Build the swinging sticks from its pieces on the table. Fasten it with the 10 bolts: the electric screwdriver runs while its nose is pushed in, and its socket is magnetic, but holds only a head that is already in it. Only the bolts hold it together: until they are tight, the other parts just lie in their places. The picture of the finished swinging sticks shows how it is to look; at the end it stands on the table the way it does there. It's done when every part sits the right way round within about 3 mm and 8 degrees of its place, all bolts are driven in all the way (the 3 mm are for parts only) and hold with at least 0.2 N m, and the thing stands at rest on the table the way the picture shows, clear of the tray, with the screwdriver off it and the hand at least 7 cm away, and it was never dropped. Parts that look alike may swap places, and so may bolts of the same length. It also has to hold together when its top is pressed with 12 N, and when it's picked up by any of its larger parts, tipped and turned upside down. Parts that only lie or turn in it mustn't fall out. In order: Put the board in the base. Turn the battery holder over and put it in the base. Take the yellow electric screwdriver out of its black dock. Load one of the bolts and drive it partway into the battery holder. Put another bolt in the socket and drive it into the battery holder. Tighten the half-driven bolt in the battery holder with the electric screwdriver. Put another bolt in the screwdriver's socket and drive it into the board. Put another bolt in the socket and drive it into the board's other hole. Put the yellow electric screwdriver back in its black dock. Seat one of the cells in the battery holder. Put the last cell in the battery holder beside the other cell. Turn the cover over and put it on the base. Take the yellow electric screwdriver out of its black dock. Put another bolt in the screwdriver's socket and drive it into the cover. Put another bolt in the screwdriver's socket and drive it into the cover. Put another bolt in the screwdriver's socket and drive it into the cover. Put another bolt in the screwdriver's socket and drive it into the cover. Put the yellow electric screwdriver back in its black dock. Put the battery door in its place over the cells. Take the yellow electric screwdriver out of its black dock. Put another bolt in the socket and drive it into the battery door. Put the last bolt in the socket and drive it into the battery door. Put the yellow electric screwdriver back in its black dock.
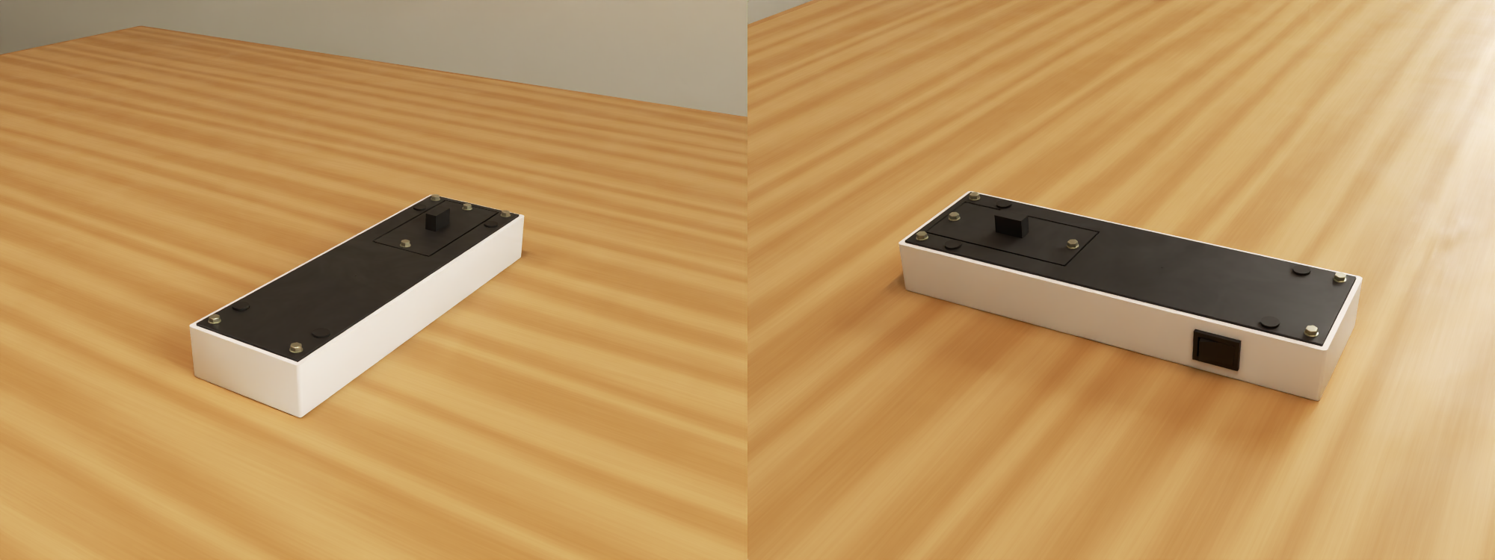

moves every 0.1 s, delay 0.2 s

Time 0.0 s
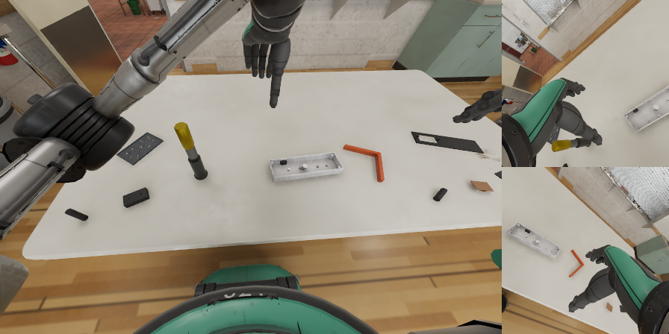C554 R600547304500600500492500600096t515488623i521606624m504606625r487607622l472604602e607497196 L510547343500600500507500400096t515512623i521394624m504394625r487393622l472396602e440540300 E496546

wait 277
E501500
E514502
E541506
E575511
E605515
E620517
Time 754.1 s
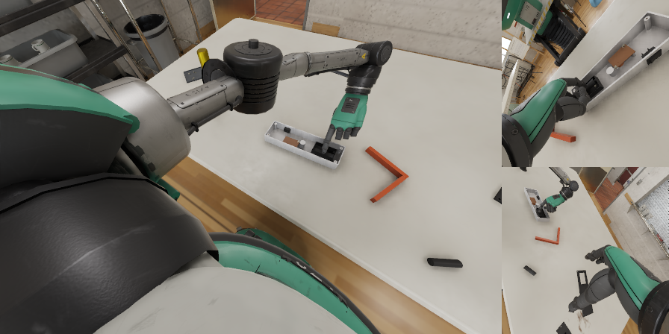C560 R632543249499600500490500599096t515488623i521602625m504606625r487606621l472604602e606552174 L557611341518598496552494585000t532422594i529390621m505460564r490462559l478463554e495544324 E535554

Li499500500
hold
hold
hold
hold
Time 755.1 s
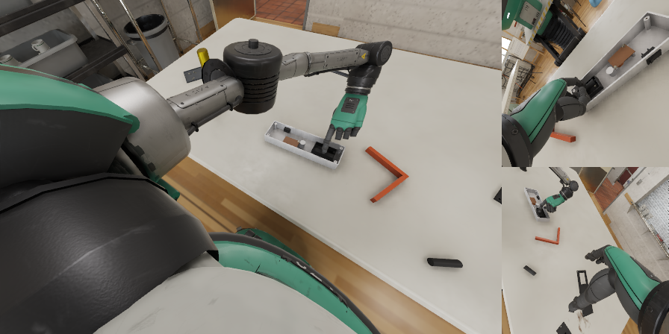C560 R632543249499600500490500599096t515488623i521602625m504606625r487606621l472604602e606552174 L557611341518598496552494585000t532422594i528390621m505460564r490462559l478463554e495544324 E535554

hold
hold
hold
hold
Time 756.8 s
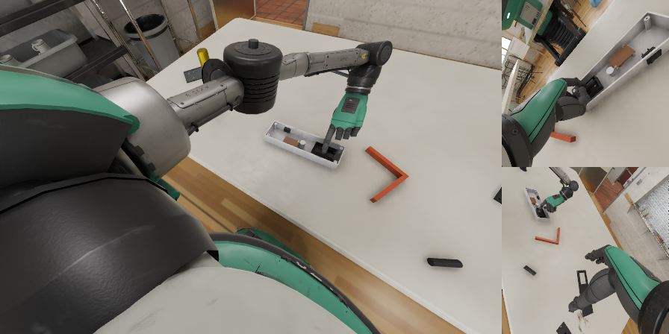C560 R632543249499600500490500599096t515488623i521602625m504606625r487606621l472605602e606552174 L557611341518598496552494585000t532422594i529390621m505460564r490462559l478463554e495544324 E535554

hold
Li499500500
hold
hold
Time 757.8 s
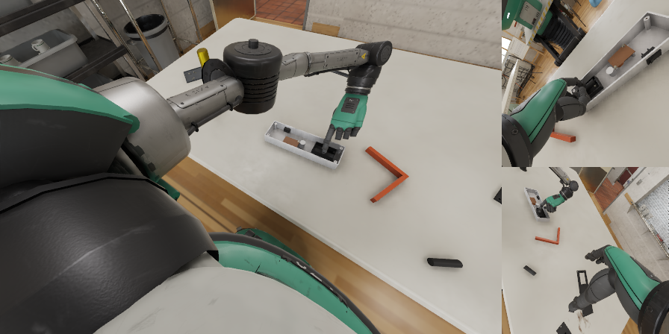C560 R632543249499600500490500599096t515488623i521602625m504606625r487606621l472604602e606552174 L557611341518598496552494585000t532422594i528390621m505460564r490462559l478463554e495544324 E535554

hold
Li500501501
hold
hold
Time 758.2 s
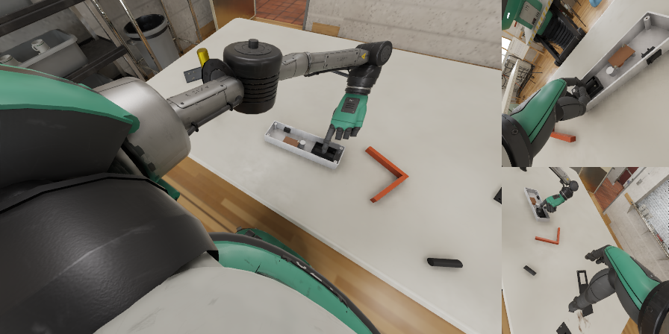C560 R632543249499600500490500599096t515488623i521602625m504606625r487606621l472604602e606552174 L557611341518598496552494585000t532422594i529390621m505460564r490462559l478463554e495544324 E535554

L500501500
hold
L500502500
Li500501500
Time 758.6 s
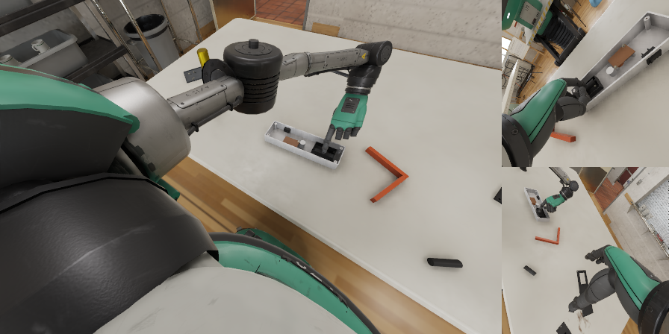C560 R632543249499600500490500599096t515488623i521602625m504606625r487606621l472605602e606552174 L557611341518598496552494585000t532422594i529390622m505460564r490462559l478463554e495544324 E535554

Li500500499
Li500501500
L499501500
L499501499
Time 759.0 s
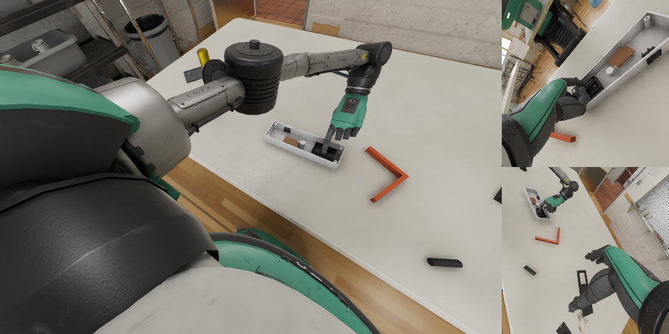C560 R632543249499600500490500599096t515488623i521602625m504606625r487606621l472604602e606552174 L557611341518598496552494585000t532422594i529390621m505460564r490462559l478463554e495544323 E535554

hold
L500502499
hold
L500502499
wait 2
Li501499500
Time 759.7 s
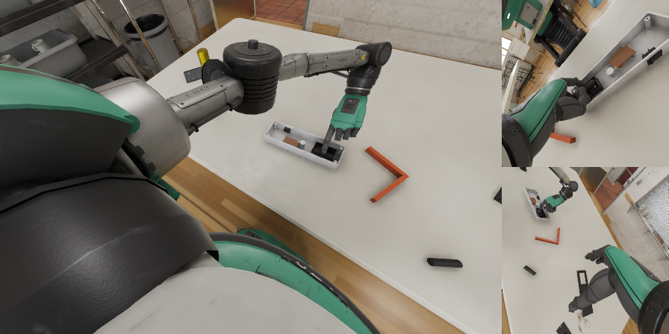C560 R632543249499600500490500599096t515488623i521602625m504606625r487606621l472604602e606552174 L557611341518598496552494585000t532422594i529391622m505460564r490462559l478463554e495545324 E535554

L500502500
Li501498500
hold
hold
Li501497499
Li501498499
hold
hold
Li501497498
Li501496498
hold
hold
hold
hold
Li501496498
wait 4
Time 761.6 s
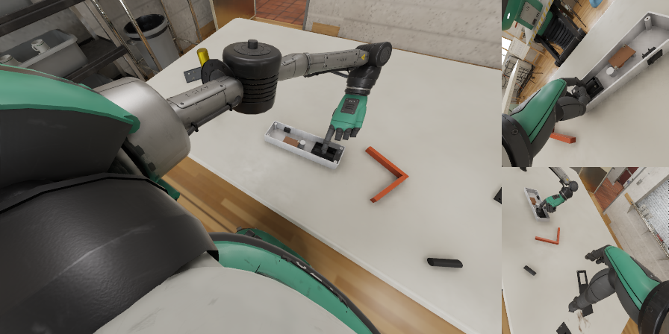C560 R632543249499600500490500599096t515488623i521602625m504606625r487606621l472604602e606552174 L557611341518598496552494585000t532422594i529391621m505460564r490462559l478463554e494545324 E535554

Li500496499
hold
hold
Li501497499
Li501496499
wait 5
Li501495498
hold
hold
hold
hold
Li502495498
hold
hold
hold
Li501494498
hold
Li501494497
Li501495497
hold
Li502494497
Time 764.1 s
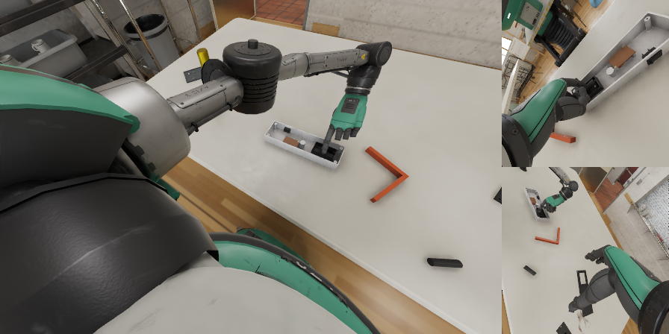C560 R632543249499600500490500599096t515488623i521602625m504606625r487606621l472604602e606552174 L557611341518598496552494585000t532422594i529390622m505460564r490462559l478463554e495544324 E535554

hold
Li501495498
hold
Li501496499
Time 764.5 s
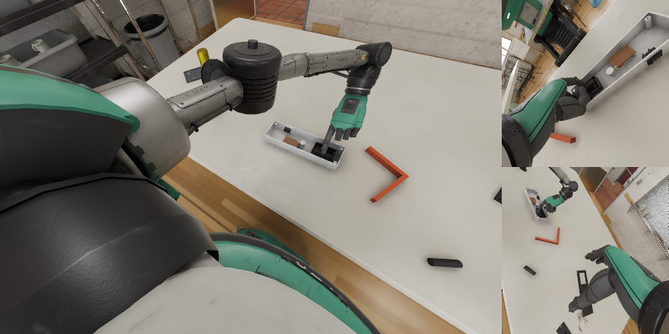C560 R631543249499600500490500599096t515488623i521602625m504606625r487606621l472605602e606552174 L557611341518598496552494585000t532422594i529389621m505460564r490462559l478463554e494545324 E535554

hold
hold
Li501497499
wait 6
Li501497499
hold
hold
Li501496498
hold
hold
Li500498499
hold
hold
hold
hold
hold
Li501499499
hold
hold
hold
Li500499500
Li500500501
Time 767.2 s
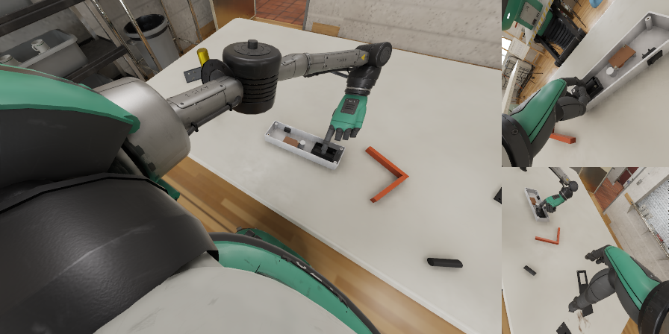C560 R632543249499600500490500599096t515488623i521602625m504606625r487606621l472605602e606552174 L557612341518598496552494585000t532422594i529390620m505460564r490462559l478463554e494545324 E535554

hold
hold
hold
hold
Li500499499
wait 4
Li501500500
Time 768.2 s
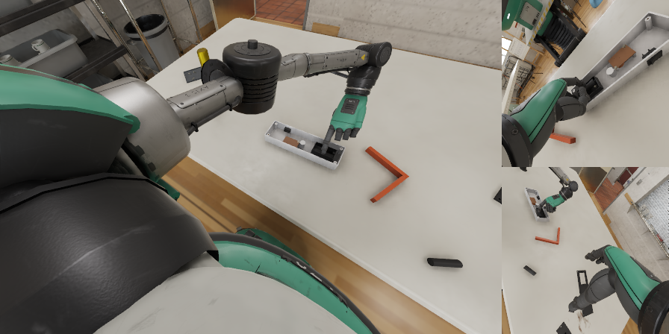C560 R632543249499600500490500599096t515488623i521602625m504606625r487606621l472604602e606552174 L557612340518598496552494585000t532422594i529390621m505460564r490462559l478463554e494545324 E535554

hold
Li500500501
hold
hold
hold
Li501498499
hold
hold
Li501499499
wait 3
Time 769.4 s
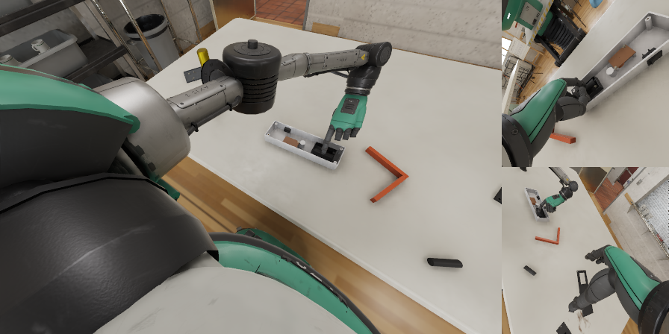C560 R632543249499600500490500599096t515488623i521602625m504606625r487606621l472605602e606552174 L557611341518598496552494585000t532422594i529390621m505460564r490462559l478463554e494545324 E535554

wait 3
Li500500501
Li500500501
hold
Li500500499
Li500500499
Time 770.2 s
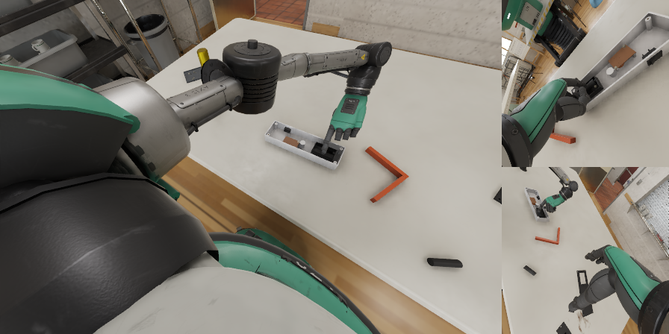C560 R632543249499600500490500599096t515488623i521602625m504606625r487606621l472604602e606552174 L557611341518598496552494585000t532422594i529390622m505460564r490462559l478463554e494545324 E535554

Li500499499
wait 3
L500501500
L501500501
L501498501
L501497502
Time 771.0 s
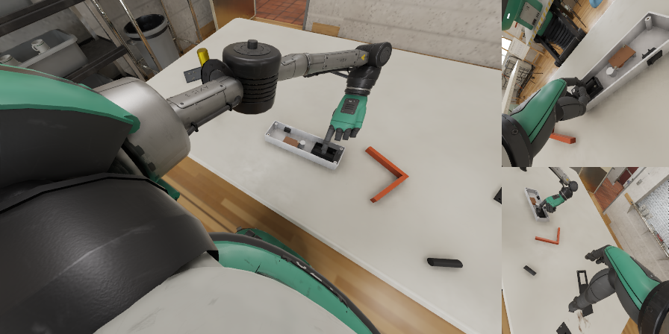C560 R632543249499600500490500599096t515488623i521602625m504606625r487606621l472604602e606552174 L557612340518598496552494585000t532422594i529390621m505460564r490462559l478463554e494545324 E535554

L501496502i500501501
L502497503
L504499504
L504501505
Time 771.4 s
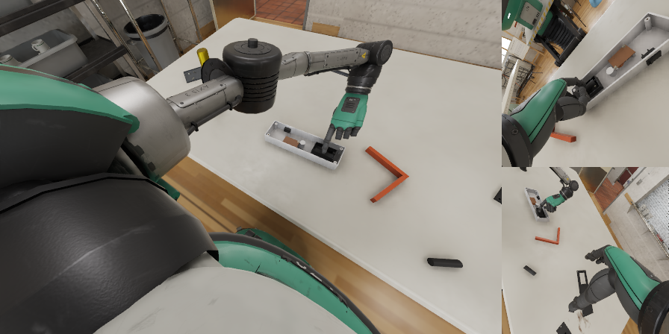C560 R632543249499600500490500599096t515488623i521602625m504606625r487606621l472604602e606552174 L557611341518598496552494585000t532422594i529389621m505460564r490462559l478463554e495544324 E535554

L503501504
L502500503
hold
hold
